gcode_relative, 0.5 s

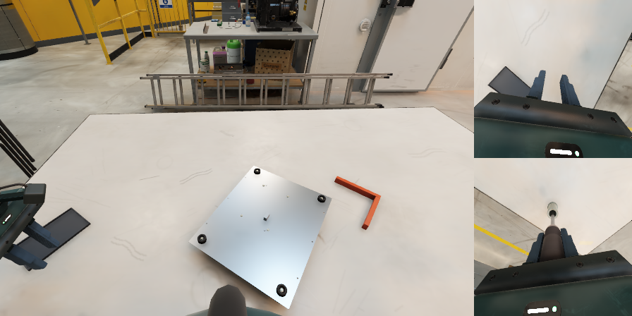R 246 -690 262, -1 -1 -100, 77 -64 0, 30. L 322 352 127, 0 -18 -98, -100 -1 0, 30. Base. Camera 114 -3 529, 76 -3 -65, -3 -100 0

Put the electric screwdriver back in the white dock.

T1 G91 G1 X1.3 Y-0.5 Z-51.4 A0.0 B0.0 C0.0 S1.3
